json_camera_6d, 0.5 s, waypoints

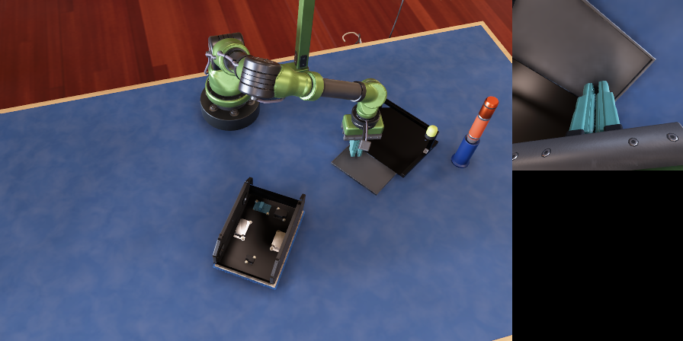R 268 -55 1342, 0 57 82, -100 5 -3, 6. Camera 1086, 0 -57 -82
{"arm": {"position": [0.268, -0.055, 1.342], "rotation": [0.058, 0.819, -0.571, -0.998, 0.046, -0.035], "gripper": 0.006}}

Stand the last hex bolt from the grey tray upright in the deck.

{"arm": {"position": [0.268, -0.064, 1.328], "rotation": [0.015, 0.805, -0.593, -1.000, 0.010, -0.011], "gripper": 0.003}}
